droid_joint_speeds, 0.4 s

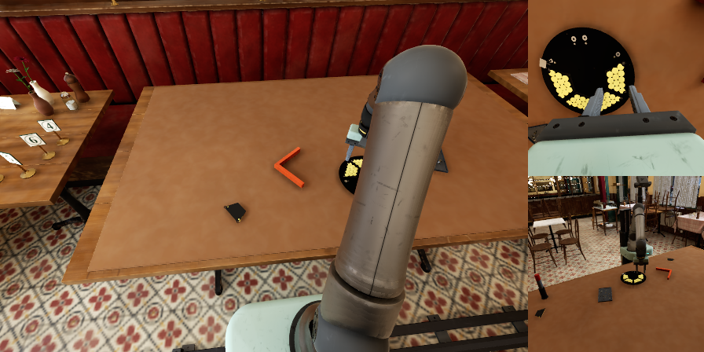R joints 20 34 -8 96 6 50 0, 530 -241 65, 0 0 -100, 51 86 0, 46. Torso joints 405. Base. Camera 9 141 652, 63 -7 -77, -12 -99 0

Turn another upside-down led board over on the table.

[-0.01, -0.01, 0.01, 0.01, -0.02, 0.02, -0.04, 0.21, 0.000, 0.000, 0.000, 0.000]
